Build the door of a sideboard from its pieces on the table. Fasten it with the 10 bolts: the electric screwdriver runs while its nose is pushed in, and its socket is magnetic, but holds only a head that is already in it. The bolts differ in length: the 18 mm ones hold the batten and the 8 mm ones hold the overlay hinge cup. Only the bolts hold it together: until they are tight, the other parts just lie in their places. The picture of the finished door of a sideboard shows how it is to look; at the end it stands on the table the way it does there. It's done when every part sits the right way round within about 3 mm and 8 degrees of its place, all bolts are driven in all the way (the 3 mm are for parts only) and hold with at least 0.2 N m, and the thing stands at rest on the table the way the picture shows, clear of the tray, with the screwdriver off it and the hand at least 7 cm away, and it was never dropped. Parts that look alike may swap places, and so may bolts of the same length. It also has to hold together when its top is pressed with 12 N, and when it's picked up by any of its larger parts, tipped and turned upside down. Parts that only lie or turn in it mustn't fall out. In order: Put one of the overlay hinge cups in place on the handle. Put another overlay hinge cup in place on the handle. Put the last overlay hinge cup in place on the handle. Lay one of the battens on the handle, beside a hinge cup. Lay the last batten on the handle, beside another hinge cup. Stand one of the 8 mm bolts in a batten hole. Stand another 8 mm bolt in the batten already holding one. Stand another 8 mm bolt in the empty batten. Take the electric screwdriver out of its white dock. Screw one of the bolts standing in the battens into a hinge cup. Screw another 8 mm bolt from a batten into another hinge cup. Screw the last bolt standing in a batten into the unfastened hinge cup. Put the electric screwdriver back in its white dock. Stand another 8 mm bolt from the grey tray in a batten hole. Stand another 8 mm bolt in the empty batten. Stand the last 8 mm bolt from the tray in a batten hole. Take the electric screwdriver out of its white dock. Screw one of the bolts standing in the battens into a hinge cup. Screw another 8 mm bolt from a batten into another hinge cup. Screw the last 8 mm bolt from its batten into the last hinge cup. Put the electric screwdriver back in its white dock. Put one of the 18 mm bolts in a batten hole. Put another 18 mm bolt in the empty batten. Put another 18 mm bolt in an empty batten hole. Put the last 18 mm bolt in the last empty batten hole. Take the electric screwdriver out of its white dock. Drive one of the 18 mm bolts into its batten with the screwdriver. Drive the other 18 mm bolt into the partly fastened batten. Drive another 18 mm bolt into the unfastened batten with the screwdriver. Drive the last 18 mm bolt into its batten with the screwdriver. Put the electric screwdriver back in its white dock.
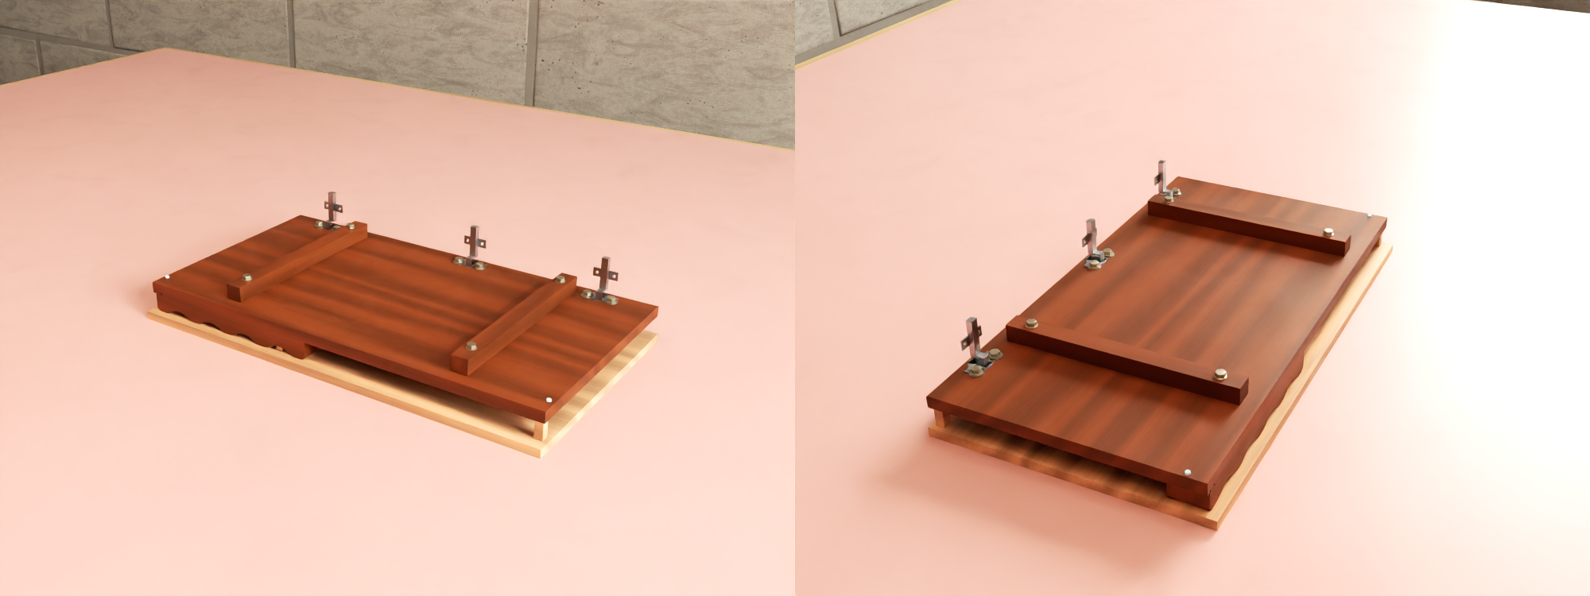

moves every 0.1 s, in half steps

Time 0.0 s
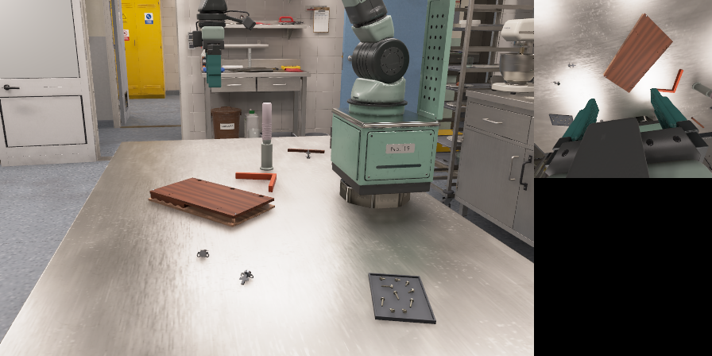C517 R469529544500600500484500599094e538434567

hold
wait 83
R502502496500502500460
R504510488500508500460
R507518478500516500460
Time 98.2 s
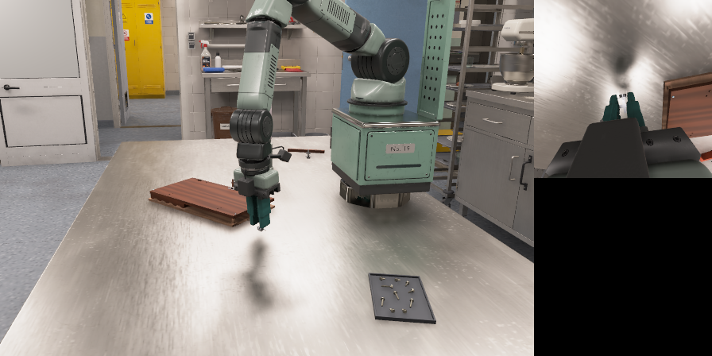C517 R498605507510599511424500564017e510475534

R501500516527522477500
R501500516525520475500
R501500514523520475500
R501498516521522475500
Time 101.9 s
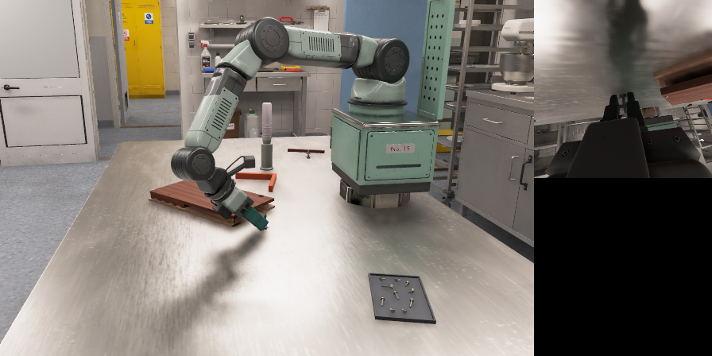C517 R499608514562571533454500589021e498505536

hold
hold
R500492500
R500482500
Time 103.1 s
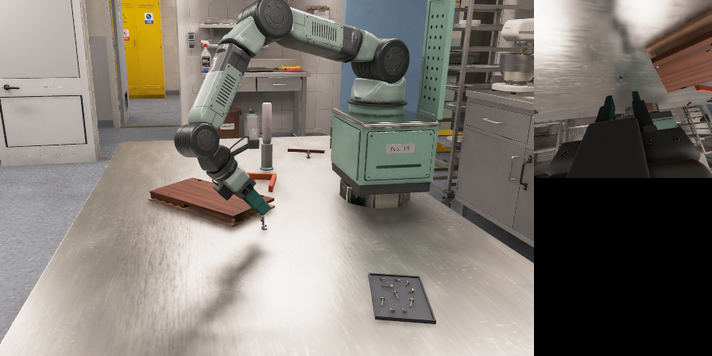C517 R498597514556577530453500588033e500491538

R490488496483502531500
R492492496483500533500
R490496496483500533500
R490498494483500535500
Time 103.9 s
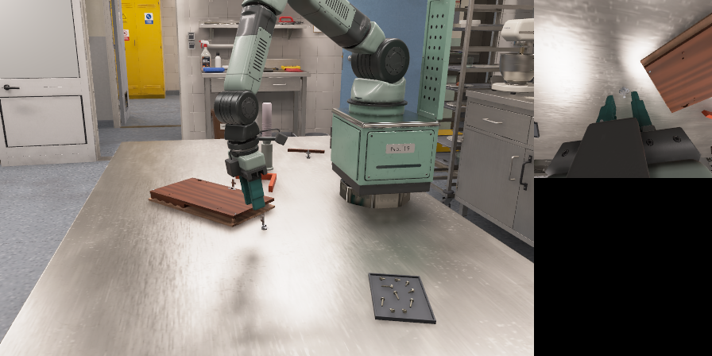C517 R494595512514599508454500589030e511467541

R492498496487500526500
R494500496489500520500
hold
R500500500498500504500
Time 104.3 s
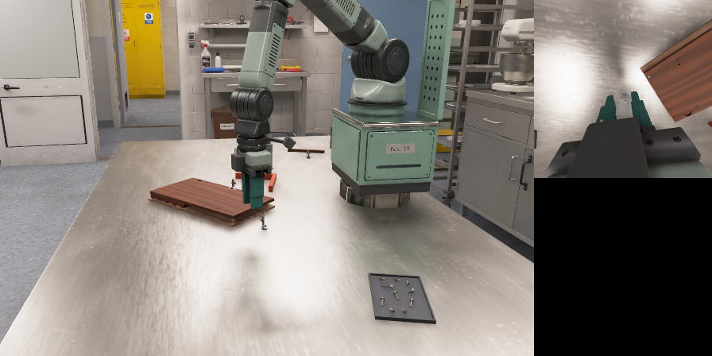C517 R493595511500600500454500589030e516463539

hold
hold
hold
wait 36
R504502502500500500497
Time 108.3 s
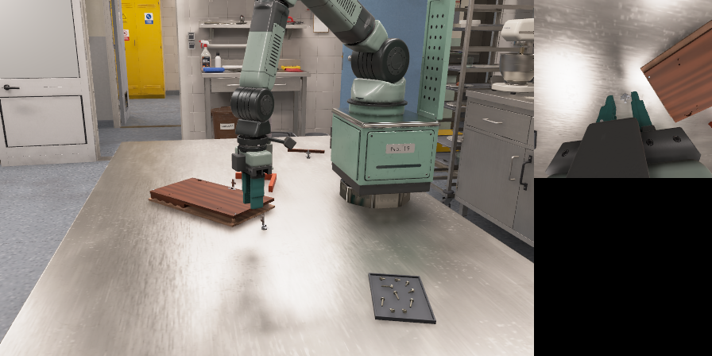C517 R493595511500600500454500589030e516463538

R514504509
R518512511500500500507
R516522509
R510526506
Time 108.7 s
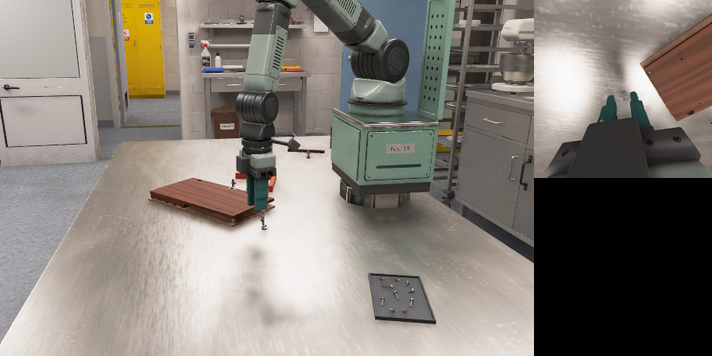C517 R496597513500600500454500589027e517463537

R506522504
R502512502
hold
hold
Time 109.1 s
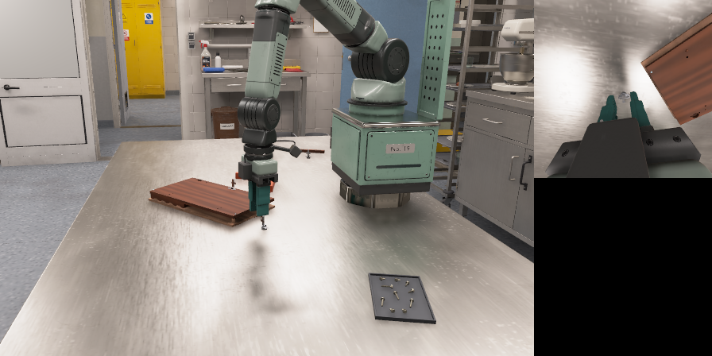C517 R497600514500600500454500589027e516465536

R500500500
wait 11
R500502500
R502512500
R502522500
R502526500
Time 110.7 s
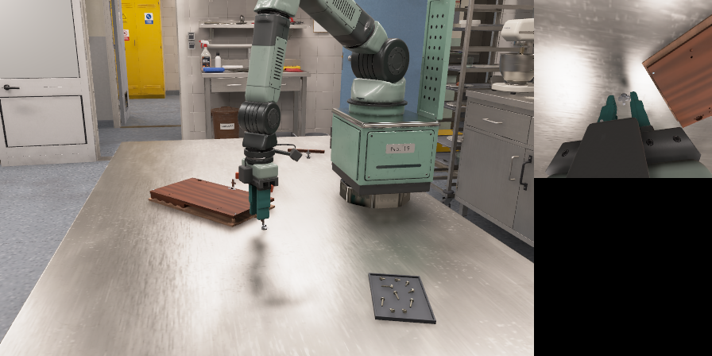C517 R497603514500600500454500589027e515467535

R500522500
R500516498
R500512500
R500508500
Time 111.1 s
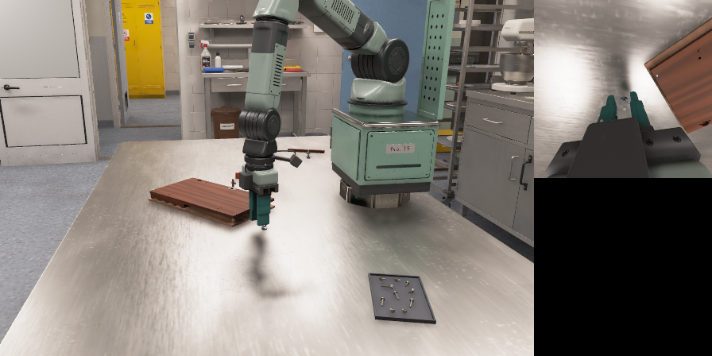C517 R497606514500600500454500589027e514470533

R500506500
R500504500
R500502500
hold
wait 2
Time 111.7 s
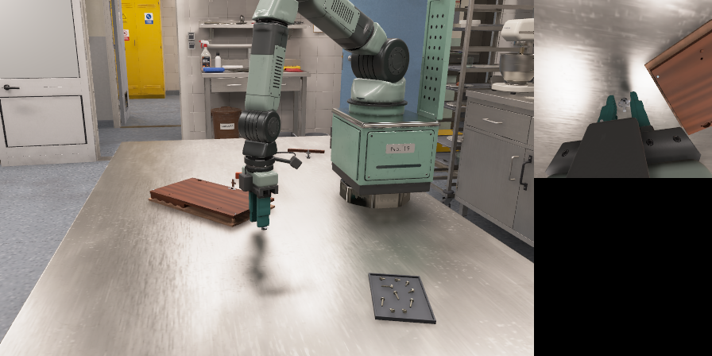C517 R497607513500600500454500589027e514471533

R500500500500502500494
hold
R500500500500500500494
R500500500500500500494
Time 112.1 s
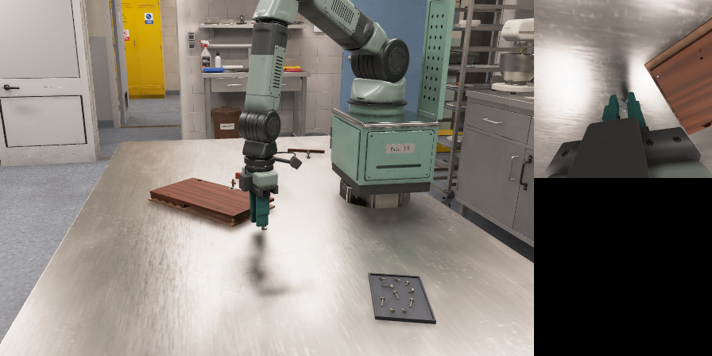C517 R497607513500600500454500589018e514471533

R500500500500500500494
hold
R500500500500500500494
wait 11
R500494500
R500484500
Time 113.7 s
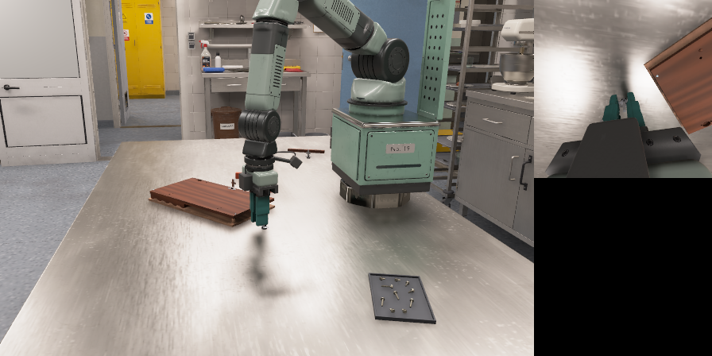C517 R497606513500600500455500589017e514470533

R500478500
R500476500
R500476502500504500500
R500476506500512500500
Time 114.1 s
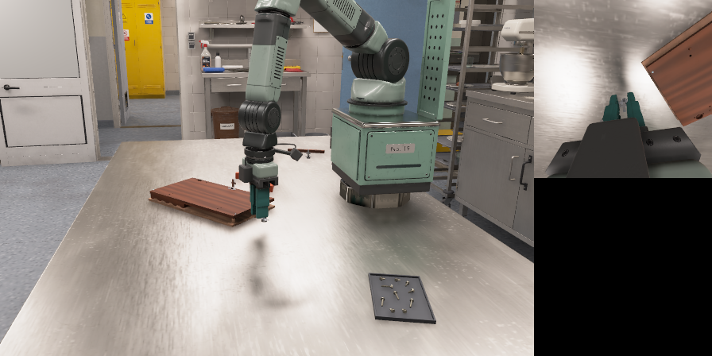C517 R497601514500600500456500590017e516467535

R500478510498520502500
R499484516498528504500
R499486518498534504500
R499490522500538504500
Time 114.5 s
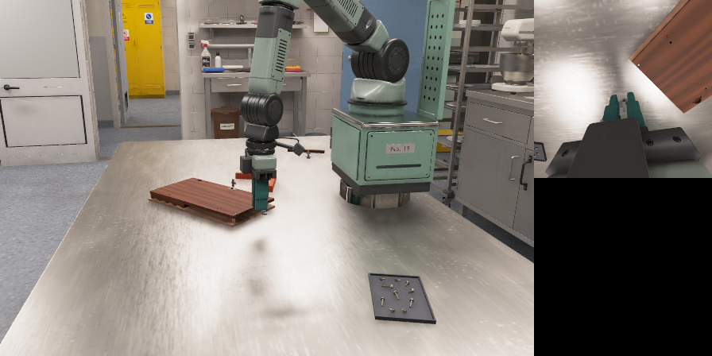C517 R497598517497600499476500597017e518463536

R497490522500538504500
R499492522500538504500
R499494520500538506500
R499496522500538506500
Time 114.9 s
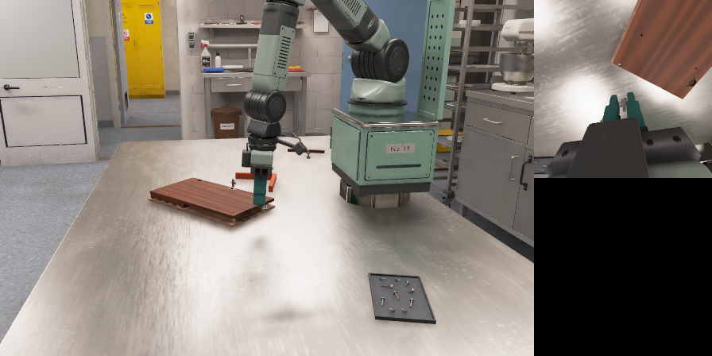C517 R497597521494600500503500600017e521460535

R497496522502538504500
R497496522502538504500
R499496520502538504500
R501496520502538506500
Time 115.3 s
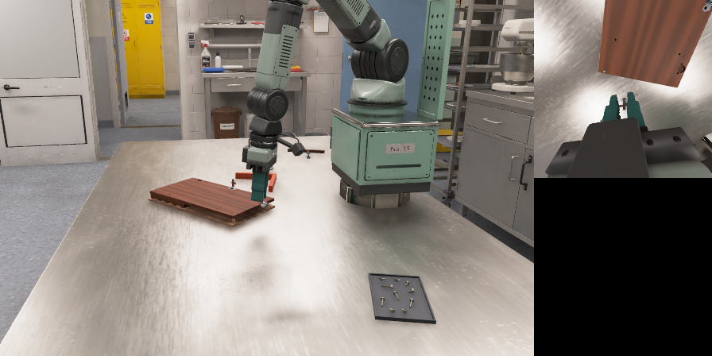C517 R496596526491600503530500595017e524459533

R499496522502538504500
R499496524502538504500
R499496522502538504500
R501498522502538504500
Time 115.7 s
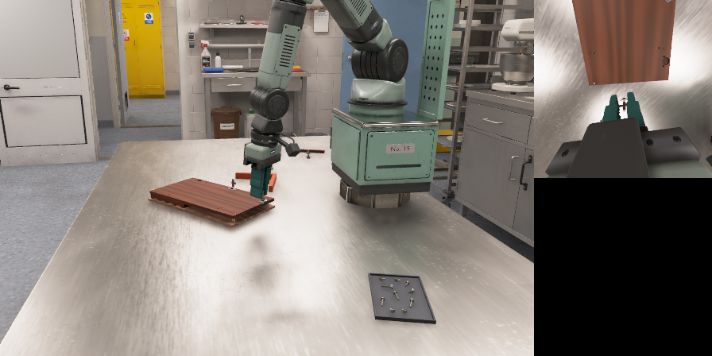C517 R496595530489599507555500584017e526459531

R501498522504538504500
R501498524504536504500
R501498522504536504500
R501498524504538504500
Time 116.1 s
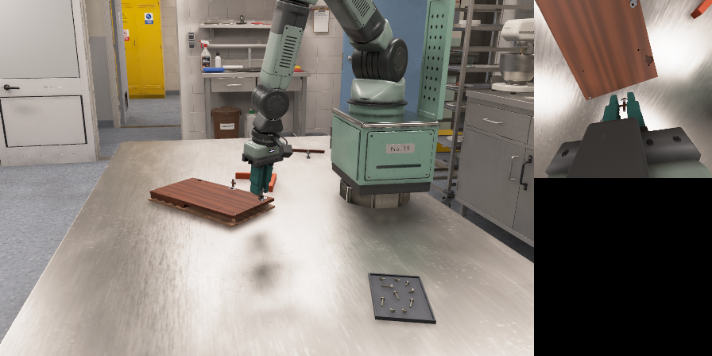C517 R497595535489599512575500566017e529459528

R501498522504540502500
R501498522504538502500
R501500522504538502500
R501500522504538502500
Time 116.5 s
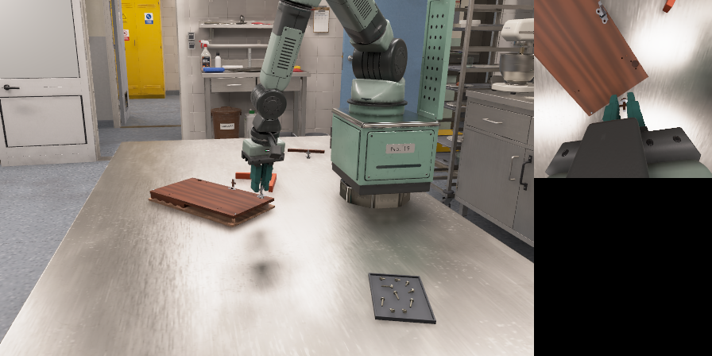C517 R497594540491598517590500543017e531460525

R501498522504538502500
R501498524506538502500
R501500522506538500500
R501500522506538500500e498510492
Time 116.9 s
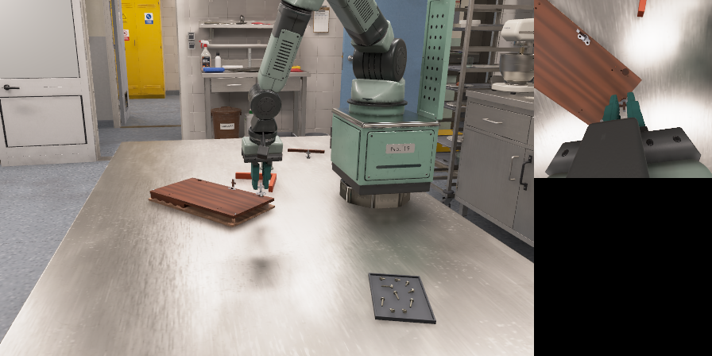C517 R497594544496597523599500517017e532462522

R501500522504538500500
R503502524504538502500
R503502522504538500500
R503500522506538500500
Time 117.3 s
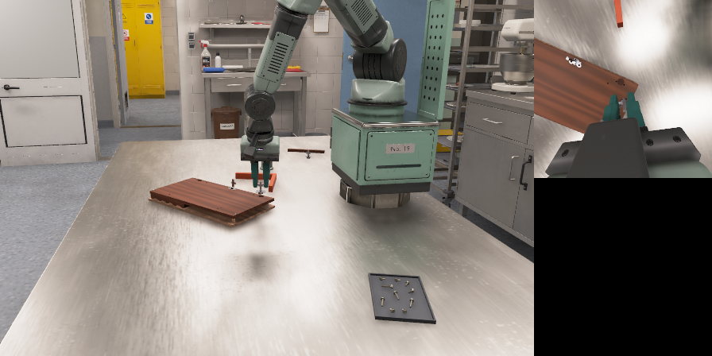C517 R498594549502597526600500490017e531464522

R503500522506538498500
R503500522504538498500
R503500522504538498500
R503500520504538498500
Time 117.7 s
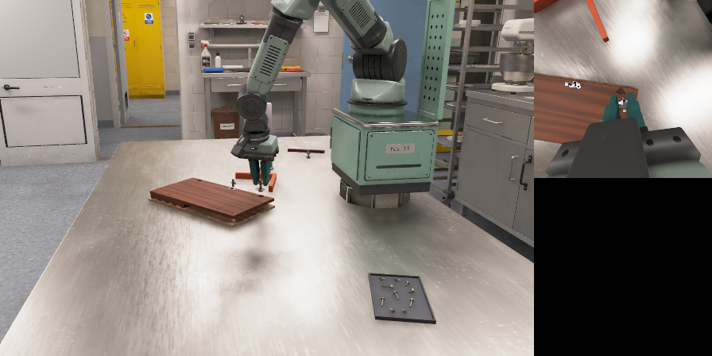C517 R498594554511596527593500464017e529467520

R503502520504538498500
R503502518504534498500
R503504516504530498500
R502506512502524498500
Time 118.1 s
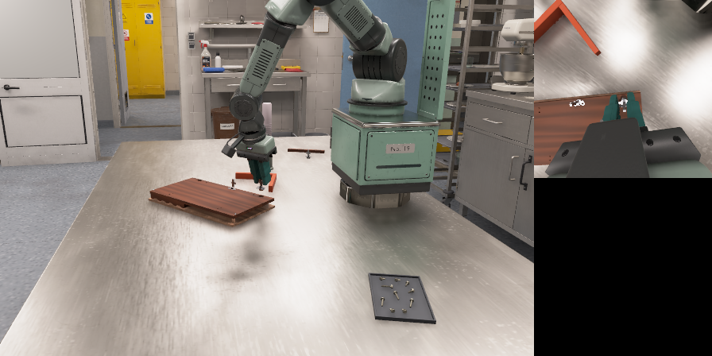C517 R499595557518595527582500443017e527470520

R502510508502516500500
R500514504
R500514500
hold
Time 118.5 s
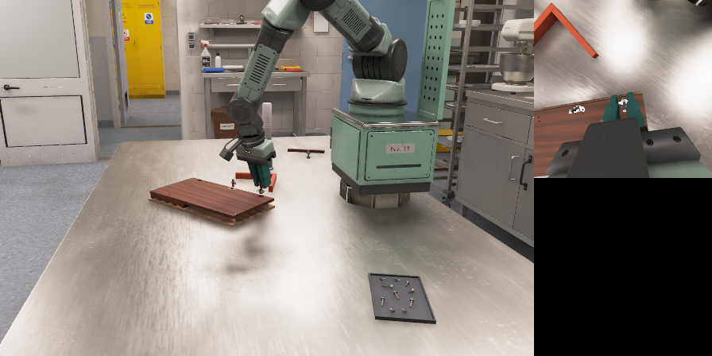C517 R499597558519595526579501439017e525472520

hold
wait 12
R500502500
R502506500498500500500
R502508500
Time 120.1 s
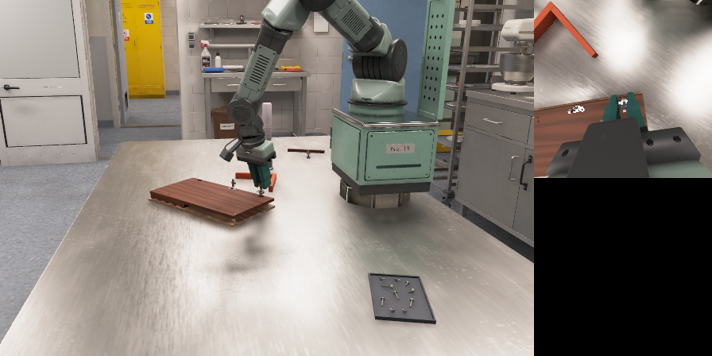C517 R499598558519595526579501439017e524473520

R500506500
R500504498
R500504500
R500504500
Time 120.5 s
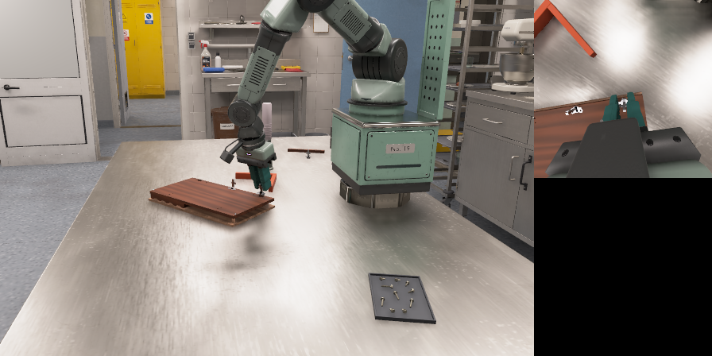C517 R499599558519595525579500439017e524473520

hold
R500502498
R500502500
R500504500
R500500500
hold
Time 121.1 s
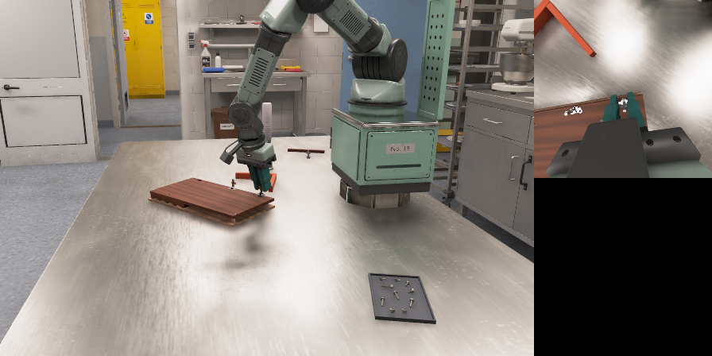C517 R499600558519595525579500439017e523474520

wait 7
R498500498
hold
R498500498
hold
R498500498
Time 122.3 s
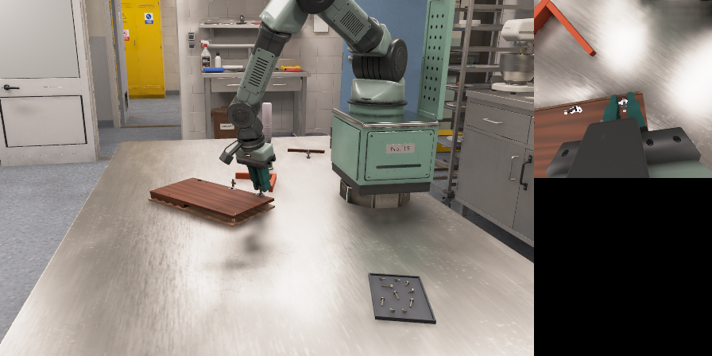C517 R499600557519595525579500439017e523474520

hold
hold
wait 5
R500502500496500502500
R500504500492500506500
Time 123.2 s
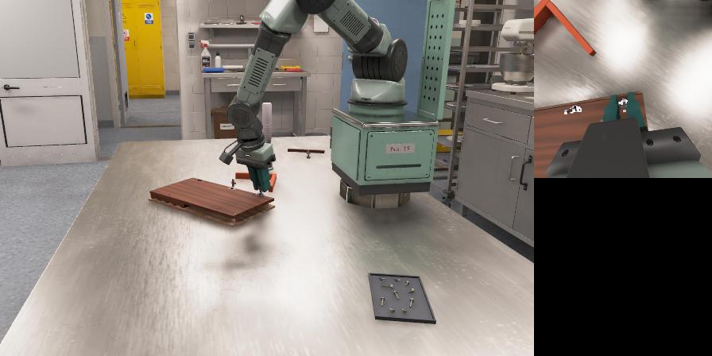C517 R499600557519595525579500439017e523474521

R500504500488500510500
R500502500486500511500
R502502502486500511500
R502502502486500509500
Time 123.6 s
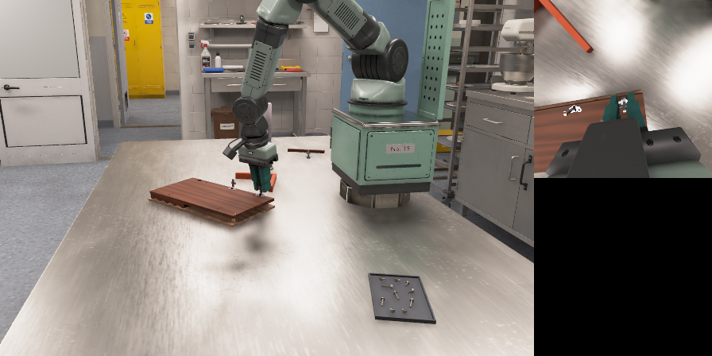C517 R499600557512598516579500439017e519468529

R502502502486500509500
R502504502486500509500
R502504504488500510500
R502504504490500508500
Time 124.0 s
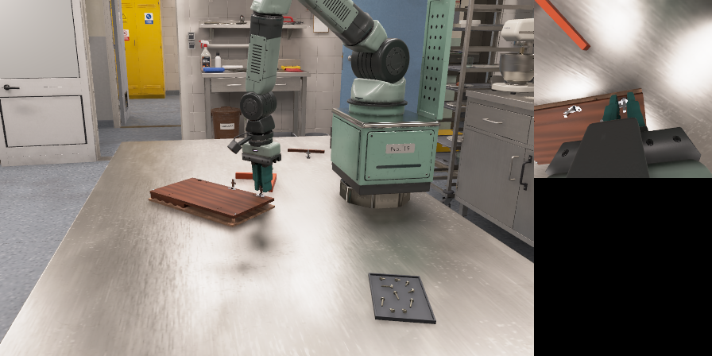C517 R499601558504600506580500439017e512462546

R502504504490500508500
R504504504492500506500
R502502504494502504500
R502502502
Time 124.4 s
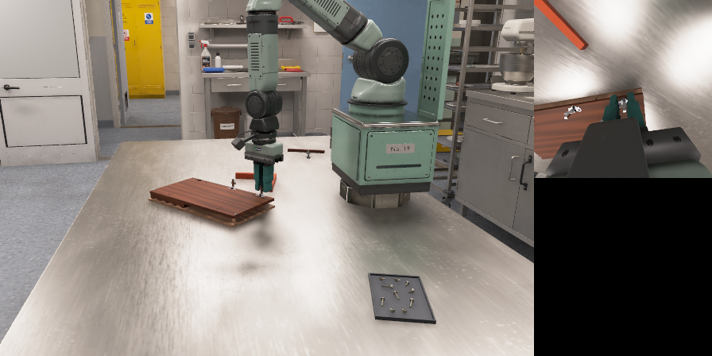C517 R499601558499600500579500439017e506461563

hold
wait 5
R502502502
R502504502
R502506502
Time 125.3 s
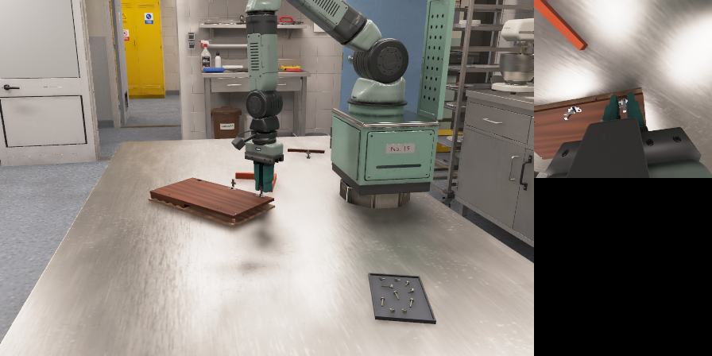C517 R500601558499600499579500439017e506461565

R502506502
hold
hold
hold
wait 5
